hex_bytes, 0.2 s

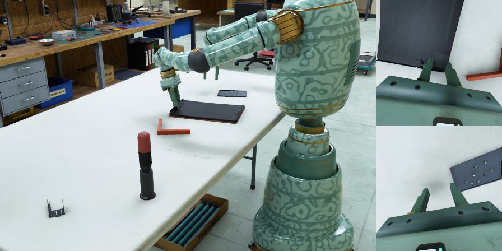R 108 567 2016, -2 100 0, 95 2 -32, 52. L -61 587 1682, 25 97 -8, -32 0 -95, 31. Base. Camera 648, -1 38 92, 100 2 0

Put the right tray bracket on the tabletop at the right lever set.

80080080080080080087E80A80181080A80E7F9942800800800
